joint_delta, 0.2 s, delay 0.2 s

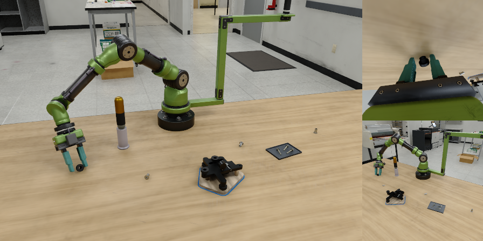R joints 55 51 -20 84 32 73 -146, 282 -418 779, 44 21 -87, -42 91 0, 38. Camera 1237 -277 1404, -87 21 -45, 24 97 0

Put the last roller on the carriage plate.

R397486430500429450625500
